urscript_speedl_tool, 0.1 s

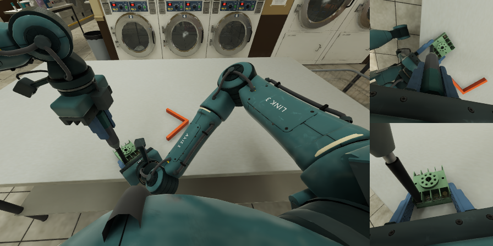R -189 434 257, -65 46 60, 68 -1 73, 65. L -199 265 236, 2 100 1, 5 -1 100, 28. Base. Head -17 46. Camera 454, 0 72 70, 100 0 0

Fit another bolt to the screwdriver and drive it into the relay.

speedl(in_tool([0.000, 0.000, 0.000, 0.00, 0.00, 0.00]), a=5) # right
rq_move(128) # right
speedl(in_tool([-0.003, 0.000, 0.007, 0.00, 0.00, 0.00]), a=5) # left
rq_move(255) # left
set_base([0.000, 0.000, 0.00])
set_head([0.00, 0.00])
